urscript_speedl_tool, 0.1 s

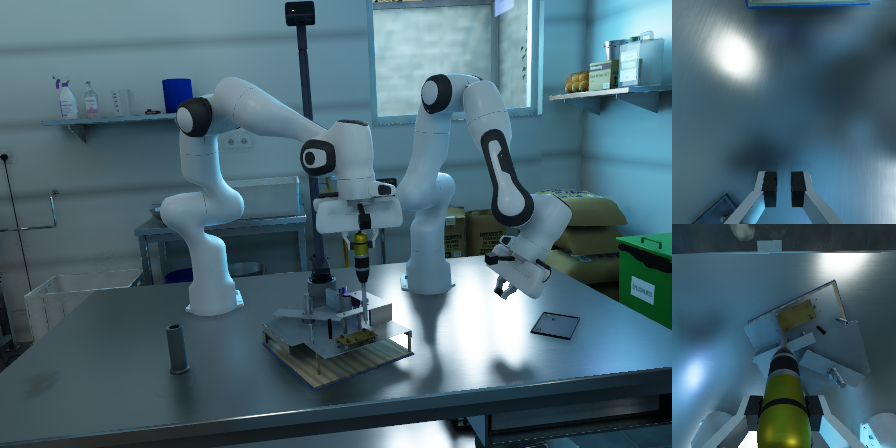R 41 282 1127, 2 100 -5, -100 1 -10, 35. L 417 473 1262, -55 83 -1, -27 -16 95, 11. Camera 572, -1 20 98, 100 6 0

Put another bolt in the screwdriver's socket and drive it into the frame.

speedl(in_tool([0.000, 0.000, 0.000, 0.00, 0.00, 0.00]), a=5) # right
rq_move(177) # right
speedl(in_tool([-0.221, -0.046, -0.053, 0.32, -0.77, -0.20]), a=5) # left
rq_move(219) # left
